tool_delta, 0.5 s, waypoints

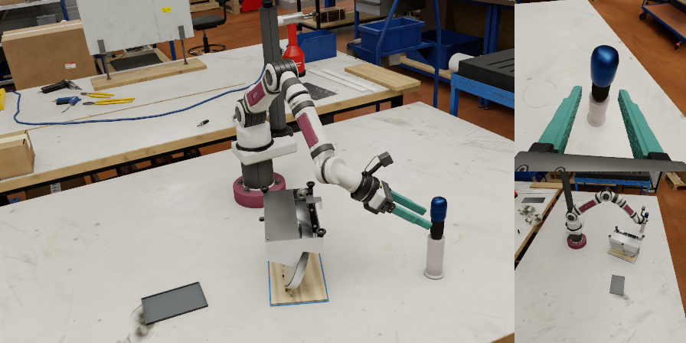R 315 656 1002, 84 54 -7, -8 0 -100, 50. Camera 818, -4 45 89, 99 10 0

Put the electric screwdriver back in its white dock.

R536510456501500500500
